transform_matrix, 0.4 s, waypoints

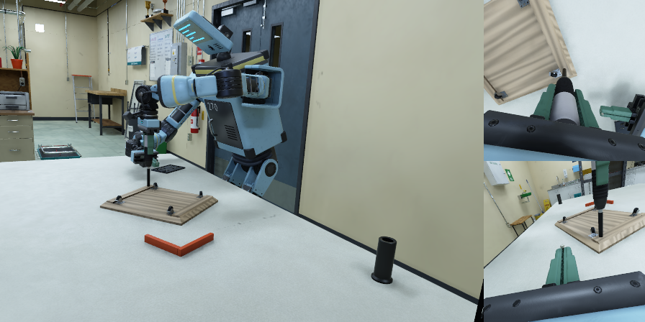R 450 90 79, -17 97 -16, 99 17 0, 2. L 527 223 166, -1 1 -100, -1 -100 -1, 31. Base. Camera 966 1506 419, -55 -81 -20, -83 55 6
right matrix: -0.032 0.985 -0.169 0.450 0.158 0.172 0.972 0.090 0.987 0.005 -0.161 0.079; gripper: 0.002
left matrix: 1.000 -0.006 -0.009 0.527 -0.006 -1.000 0.011 0.223 -0.009 -0.011 -1.000 0.166; gripper: 0.031
base: 0.000 0.000 0.000

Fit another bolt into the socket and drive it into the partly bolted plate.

right matrix: -0.031 0.985 -0.169 0.451 0.158 0.172 0.972 0.090 0.987 0.004 -0.161 0.078; gripper: 0.000
left matrix: 1.000 -0.006 -0.008 0.527 -0.006 -1.000 0.007 0.223 -0.008 -0.007 -1.000 0.158; gripper: 0.000
